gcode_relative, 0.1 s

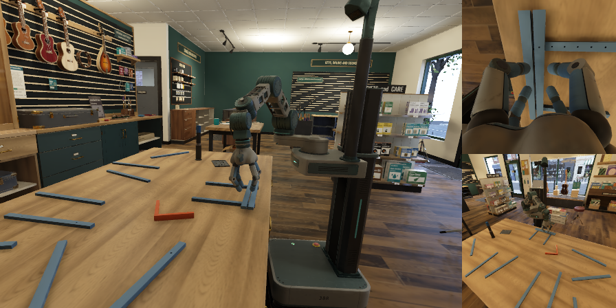R 428 350 65, -13 3 -99, 58 -81 -11, 52, tips 0 -36 158, 35 0 158, 0 35 158, -36 0 158. Base. Camera 474 1295 398, 2 -98 -21, -100 -3 4

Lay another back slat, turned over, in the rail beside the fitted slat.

G91 G1 X0.5 Y2.7 Z9.4 A-0.4 B-2.0 C0.0 S56.0
